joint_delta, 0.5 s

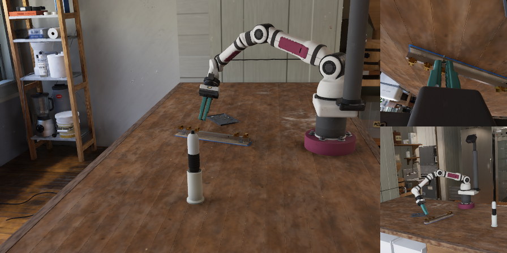R joints 34 65 61 13 86 14, 481 -148 58, 16 60 -78, -99 7 -15, 6. Camera 206 1356 516, 20 -93 -31, -98 -20 -4

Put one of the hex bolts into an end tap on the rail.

R505554459644568564498
